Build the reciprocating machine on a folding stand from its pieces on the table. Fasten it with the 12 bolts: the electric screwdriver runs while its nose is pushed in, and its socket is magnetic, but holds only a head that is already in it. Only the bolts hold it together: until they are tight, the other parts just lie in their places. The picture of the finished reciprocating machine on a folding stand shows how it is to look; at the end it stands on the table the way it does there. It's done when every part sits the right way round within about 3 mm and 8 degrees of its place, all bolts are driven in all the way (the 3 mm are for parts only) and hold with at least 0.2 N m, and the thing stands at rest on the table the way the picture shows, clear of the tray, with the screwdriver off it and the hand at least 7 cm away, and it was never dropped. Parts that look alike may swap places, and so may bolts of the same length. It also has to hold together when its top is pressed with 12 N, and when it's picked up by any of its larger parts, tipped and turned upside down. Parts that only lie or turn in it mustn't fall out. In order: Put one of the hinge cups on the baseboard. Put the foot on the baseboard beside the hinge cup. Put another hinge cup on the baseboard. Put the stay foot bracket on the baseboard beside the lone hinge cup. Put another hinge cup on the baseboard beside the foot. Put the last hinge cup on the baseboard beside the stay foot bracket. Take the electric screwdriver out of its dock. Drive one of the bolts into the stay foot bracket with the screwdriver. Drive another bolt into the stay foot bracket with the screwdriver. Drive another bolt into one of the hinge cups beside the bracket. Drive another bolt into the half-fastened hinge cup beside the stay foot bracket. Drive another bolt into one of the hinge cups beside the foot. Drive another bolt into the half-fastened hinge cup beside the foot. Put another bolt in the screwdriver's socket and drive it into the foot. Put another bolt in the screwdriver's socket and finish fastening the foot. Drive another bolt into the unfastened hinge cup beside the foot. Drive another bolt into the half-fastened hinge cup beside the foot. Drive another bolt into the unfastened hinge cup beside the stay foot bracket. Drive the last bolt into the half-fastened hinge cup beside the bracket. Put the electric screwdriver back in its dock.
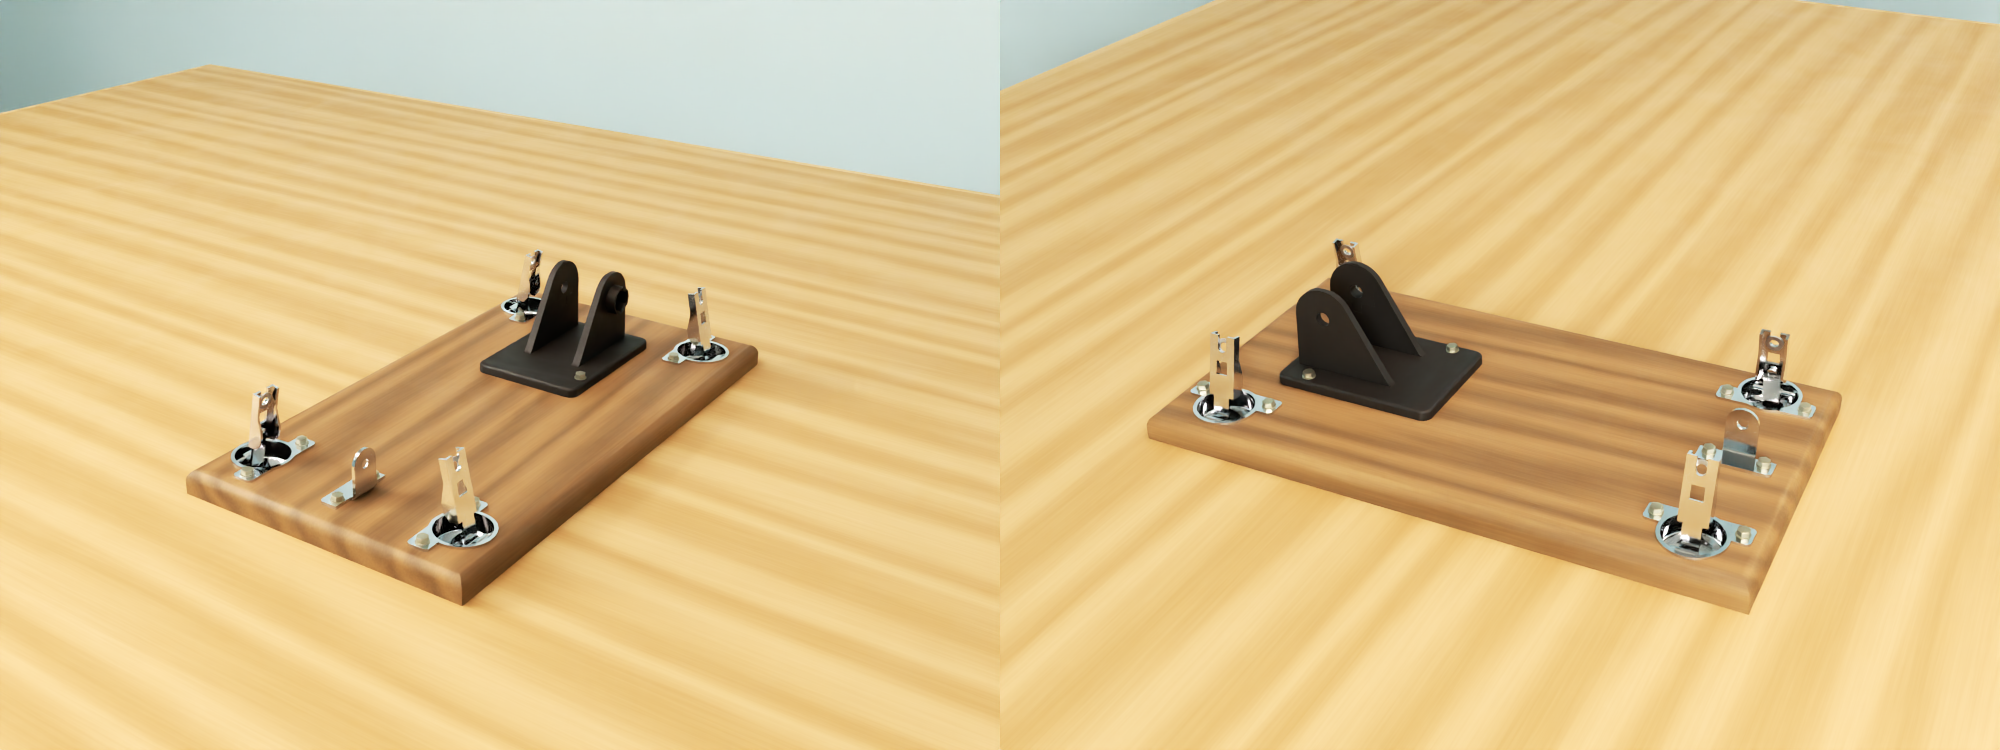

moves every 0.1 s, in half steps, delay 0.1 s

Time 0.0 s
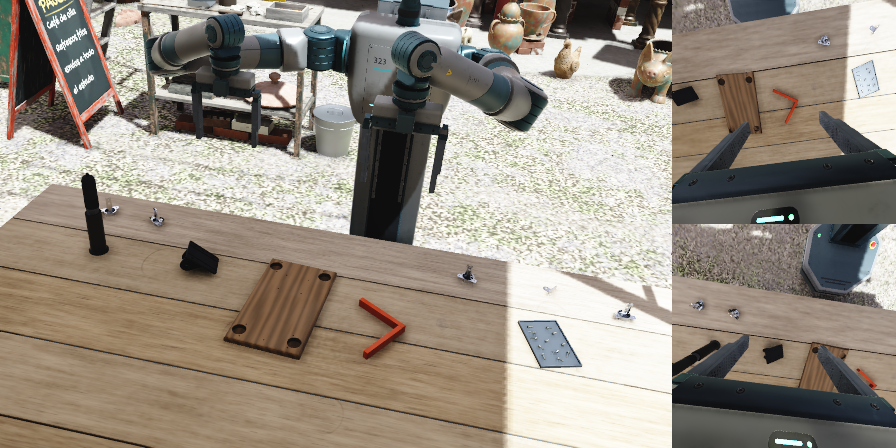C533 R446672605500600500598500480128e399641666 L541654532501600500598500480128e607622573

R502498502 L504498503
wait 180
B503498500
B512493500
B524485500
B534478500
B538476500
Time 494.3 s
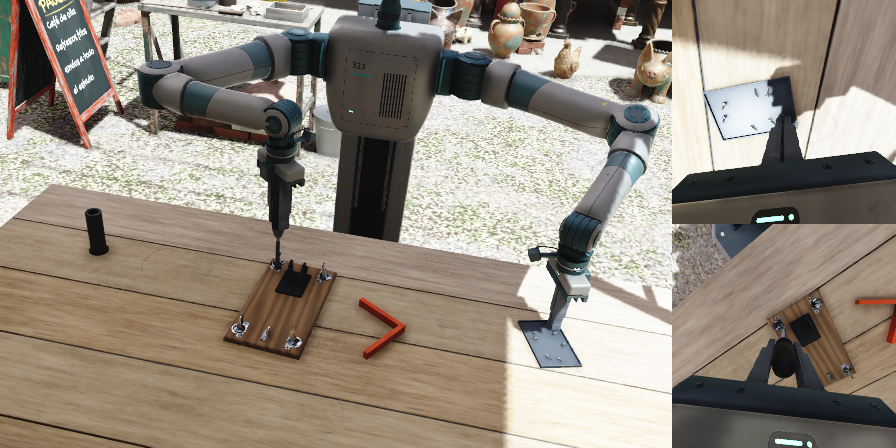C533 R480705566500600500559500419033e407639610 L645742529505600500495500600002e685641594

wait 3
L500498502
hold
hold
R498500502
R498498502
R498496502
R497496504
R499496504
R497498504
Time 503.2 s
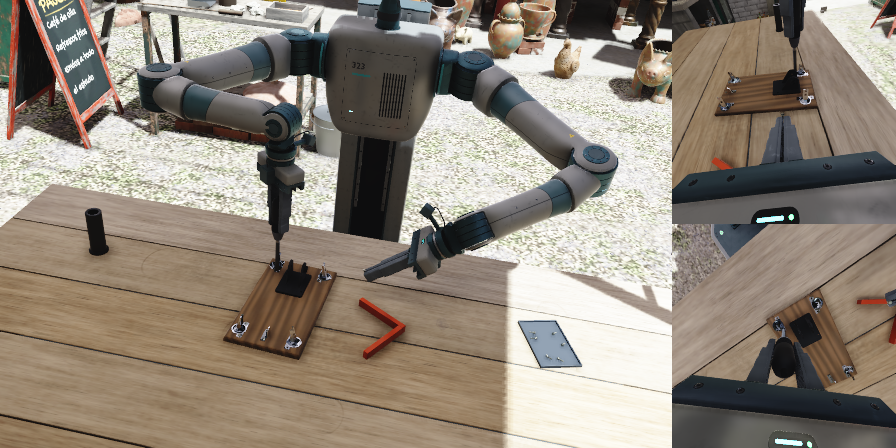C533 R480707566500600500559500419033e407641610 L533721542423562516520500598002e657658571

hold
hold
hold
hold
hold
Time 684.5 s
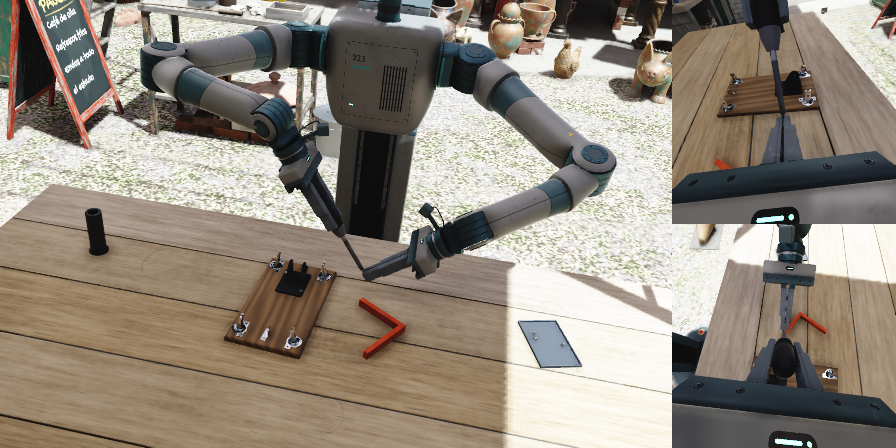C533 R513688545554584489475504403033e411627606 L532720541423562516520500598002e656658572

R504494501
R508492500501500504500
R521486498503500517500
R529482498505500527500
R525486499505500525500 L502500502
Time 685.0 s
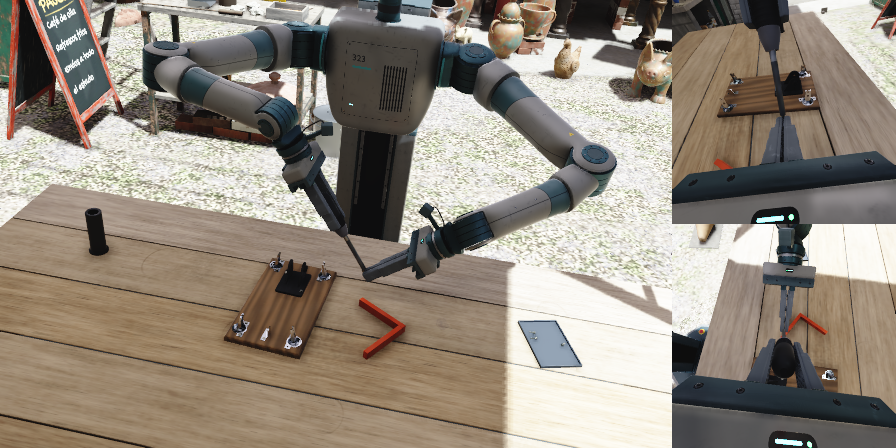C533 R515687544550586490475503403033e416623603 L532720541423562516520500598002e656658572

R514490501
hold
L497496504
hold
hold
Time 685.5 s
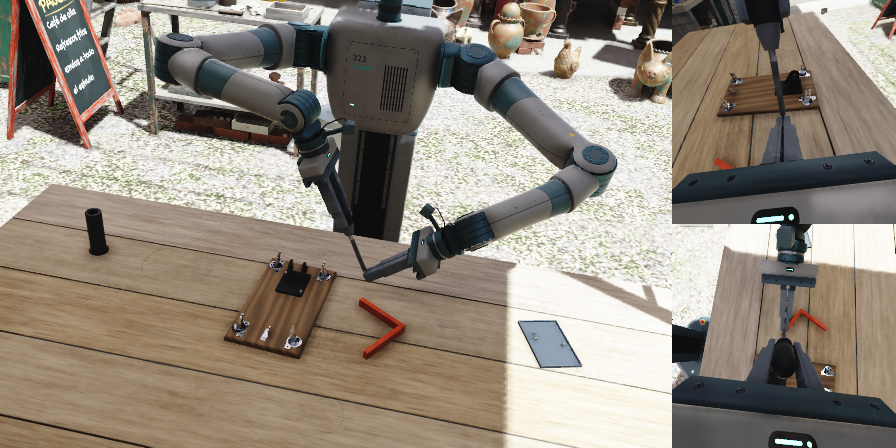C533 R517686544542590492475503403033e420619600 L532720541423562516520500598002e656658572

hold
hold
R500496502500502500500 L500498502
R500498502513532496500e504488499
R500498502532572494500
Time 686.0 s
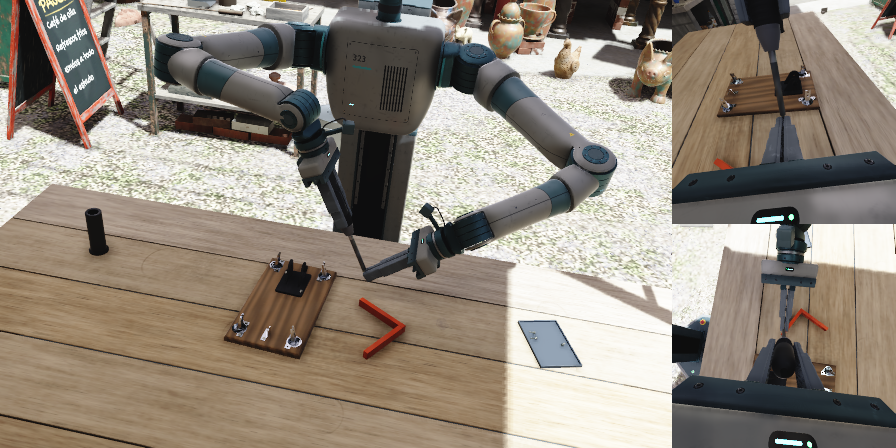C533 R517686544542590492474503404033e420619600 L532720541423562516520500598002e656658572

R498498502547606491500
R498498502555624488500
R496498501559632489500e512466500
R496498501559632489500
R498498502544602492500
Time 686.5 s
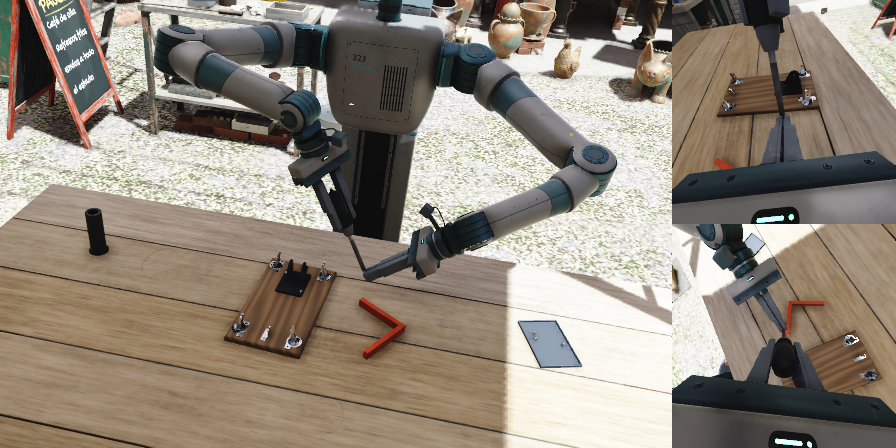C533 R517686544541591491419532451033e422613600 L532720541423562516520500598002e656658572

R498498502527562495500
hold
hold
hold
hold
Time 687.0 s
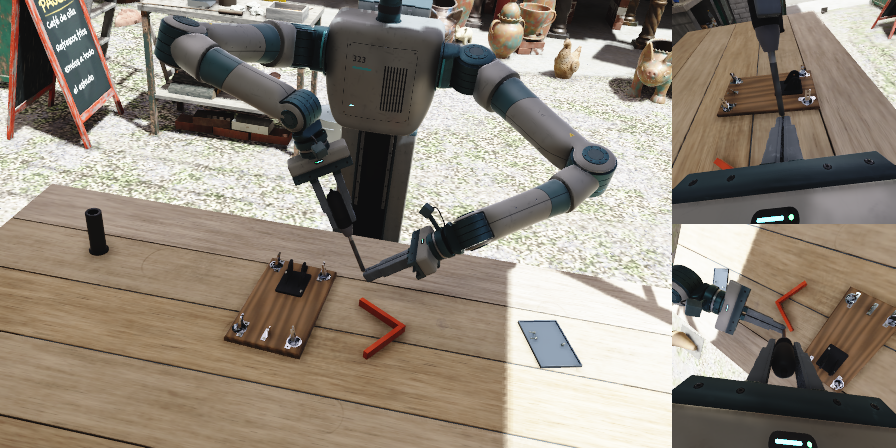C533 R517687544541591491409540488033e422610600 L532720541423562516520500598002e656658572

R499496504
hold
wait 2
R498494502
R498492502
hold
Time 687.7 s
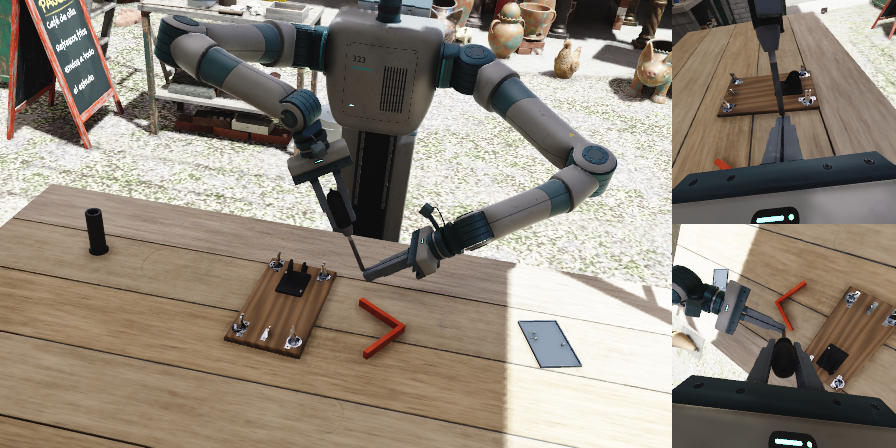C533 R517686544541591491409540488033e422610600 L532720541423562516520500598002e656658572

hold
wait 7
R497494504
R497490504
R495486505
R493482505
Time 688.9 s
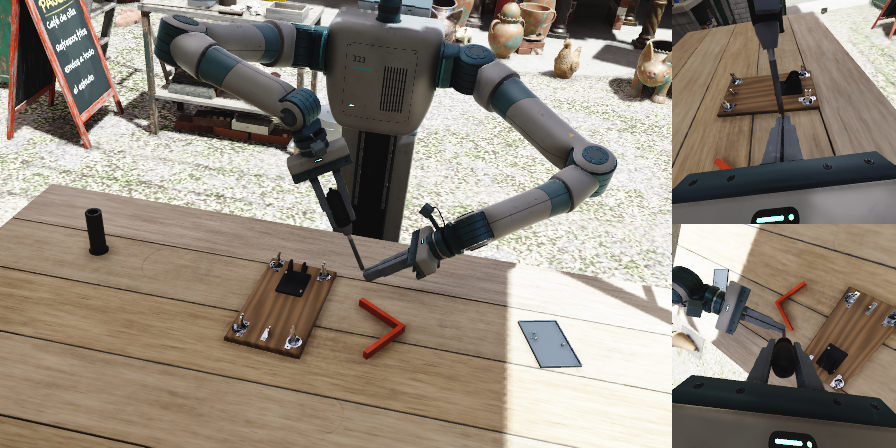C533 R516685544541591491409540488033e422610601 L532720541423562516520500598002e656658572

R493484505
R495486505
hold
hold
hold
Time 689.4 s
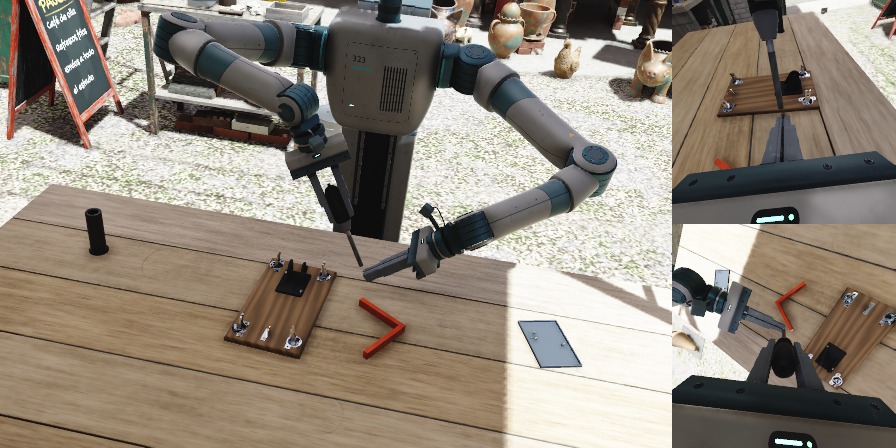C533 R516683544541591491409540488033e421609602 L532720541423562516520500598002e656658572

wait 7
L506500501500500498500
L518502500501498494500
L544506494504494489500
L577512491508490479500
L607514486512484470500
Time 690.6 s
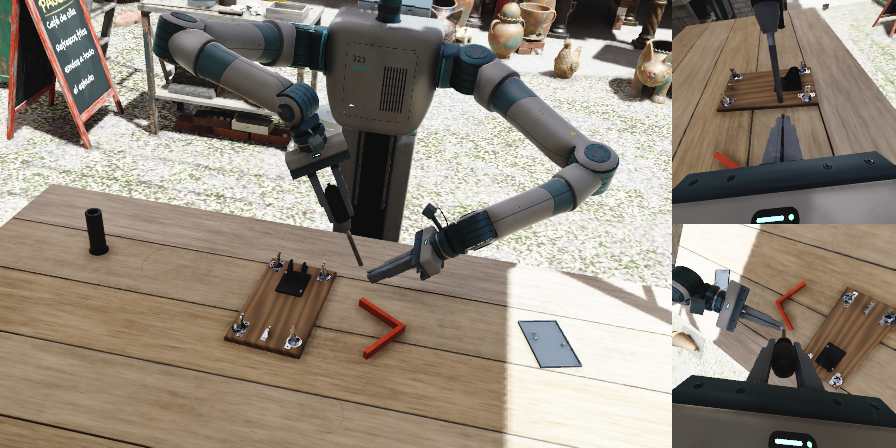C533 R516683544541591491409540488033e421609602 L538721540426565515517497598002e658656573

L629516485515482464500e543446519
L642514481516478460500
R498496502 L647512478516476458500
L647512478514474458500
L647510478512474458500
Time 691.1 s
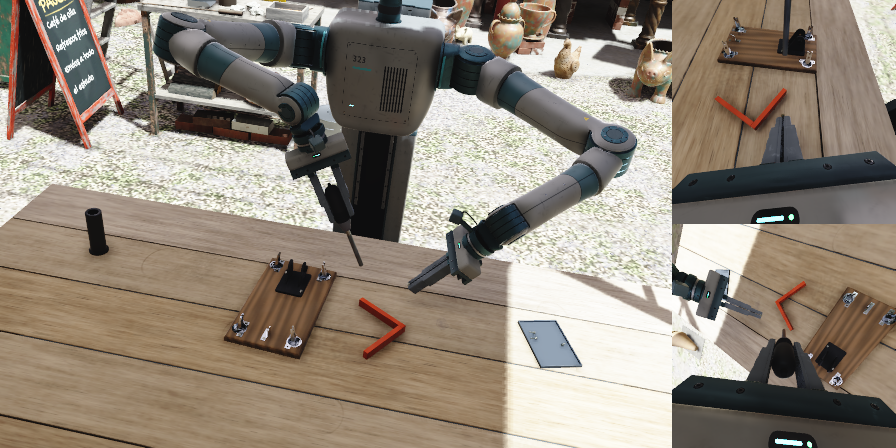C533 R516683544541591491409540488033e421609602 L564725536442581513500485599002e668646578

L647510478510474457500e530458522
L651510477510472459500
L651508477508470459500
L654512475508470459500e523470519
L652510475506470458500
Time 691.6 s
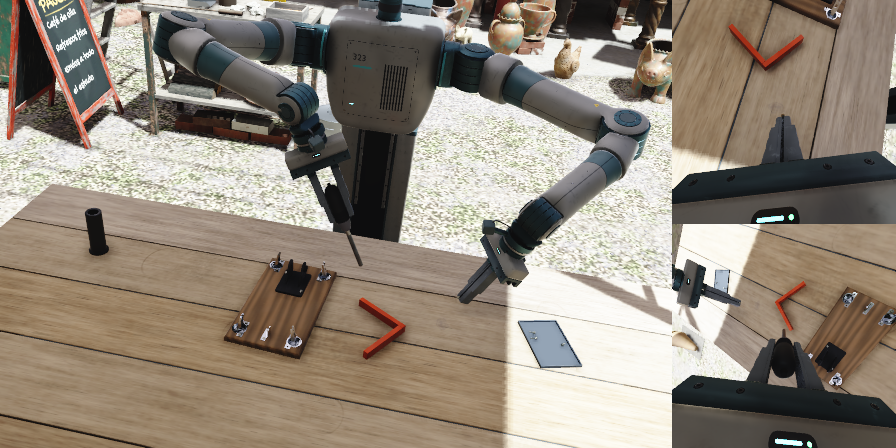C533 R516683544541591491409540488033e421608602 L594727531464593509477481595002e675639583

L652510473504470460500
L652510473502468460500
L652510475500468459500e514482513
L649514478497468461500
L643518479497470463500
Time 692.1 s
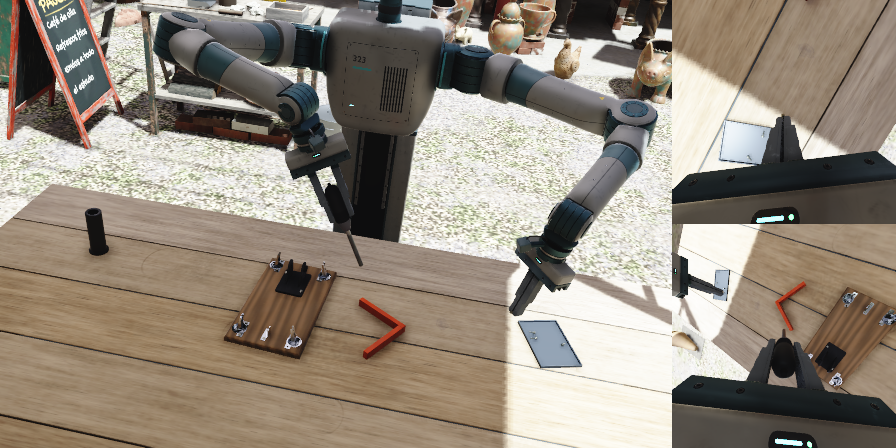C533 R516683544541591491409540488033e421609602 L624730525487599506453489587002e679635587

L625526484496472467500
L598534487497478473500
L565540490496486481500e492508490
L536544495
L515540499
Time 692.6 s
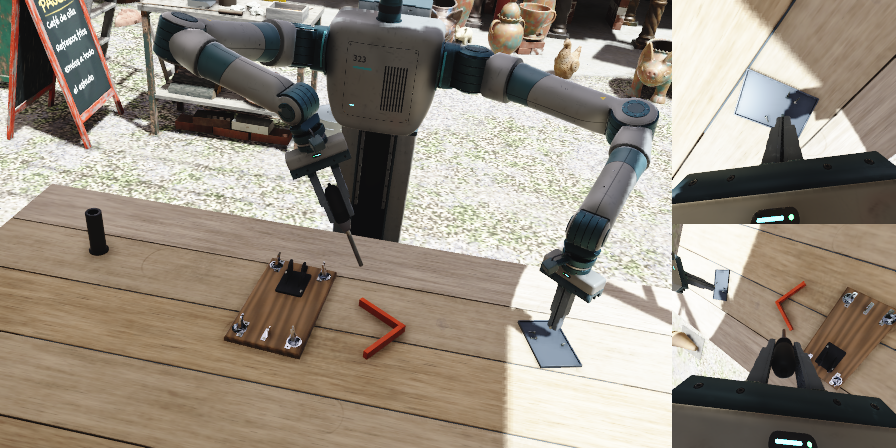C533 R516683544541591491409539488033e421609602 L642737522503600503440499580002e680636588

L504532501
L502522502
R499496504
hold
hold
